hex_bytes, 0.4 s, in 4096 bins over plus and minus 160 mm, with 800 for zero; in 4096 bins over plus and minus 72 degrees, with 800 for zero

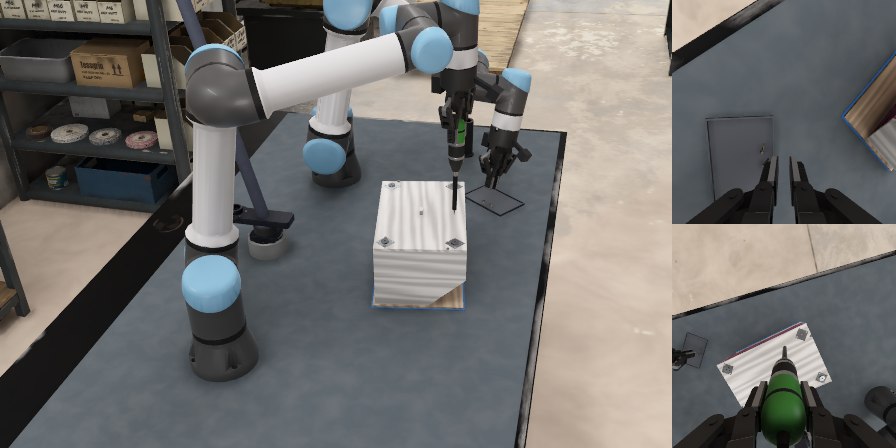R 215 733 1533, 0 100 0, -54 0 -84, 35. L 362 1048 1872, -21 97 -16, -78 -26 -57, 12. Camera 1143, -3 53 85, 100 6 0

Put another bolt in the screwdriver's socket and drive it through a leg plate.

98E9C78FF800808868B507F96D69718B27BD91BDC9
